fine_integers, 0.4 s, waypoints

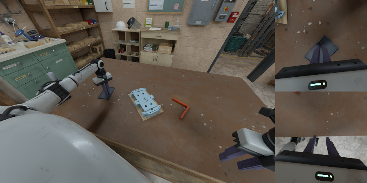R 386 -205 143, 0 0 -100, 9 -100 0, 44. L 467 557 23, -1 -5 -100, -98 22 0, 12. Base. Head 33 43. Camera 140 45 557, 61 40 -68, 54 -84 0
38607,-20460,14315,31368,1415,-16,4412,46706,55667,2289,19330,-24219,552,1205,0,0,0,5758,7497

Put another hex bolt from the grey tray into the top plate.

38603,-20455,14317,31368,1415,-15,4412,46660,55680,1701,19330,-24213,540,1205,-2,-3,-3,5752,7497
